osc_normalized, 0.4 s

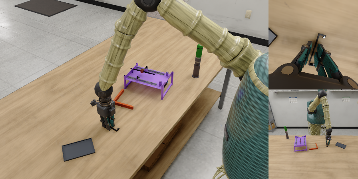R 715 -236 20, 0 0 -100, -51 -86 0, 19. Base. Camera 414 646 946, 14 -78 -61, -99 -15 -3

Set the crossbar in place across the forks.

[-0.011, 0.006, -0.003, 0.000, 0.000, 0.000, 0.66, 0.000, 0.000, 0.000]
